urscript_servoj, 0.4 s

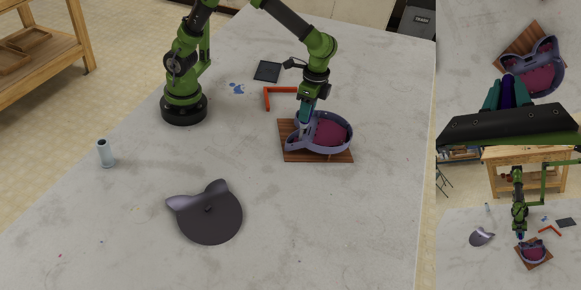R joints 1 22 -2 95 -20 74 -16, 430 -14 160, 1 0 -100, 13 99 0, 28. Camera 542 -841 811, -31 64 -70, 90 44 1
servoj([0.0107, 0.3787, -0.0264, 1.6647, -0.3487, 1.2870, -0.2740])
rq_move(180)

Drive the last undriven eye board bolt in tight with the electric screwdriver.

servoj([0.0116, 0.3794, -0.0252, 1.6790, -0.3381, 1.2621, -0.2664])
rq_move(255)
